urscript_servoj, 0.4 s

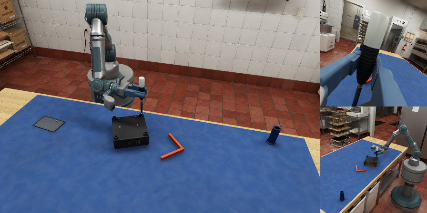R joints -20 32 121 112 79 25, 478 403 229, 7 100 0, 100 -7 1, 26. Torso joints 56. Base. Camera 1429 695 884, -79 -17 -59, -23 97 3
servoj([-0.3462, 0.5573, 2.1046, 1.9570, 1.3845, 0.4355])
rq_move(181)
set_torso([0.056])
set_base([0.000, 0.000, 0.0000])

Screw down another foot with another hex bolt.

servoj([-0.3450, 0.5685, 2.1118, 1.9566, 1.3881, 0.4278])
rq_move(255)
set_base([0.000, 0.000, -0.0001])
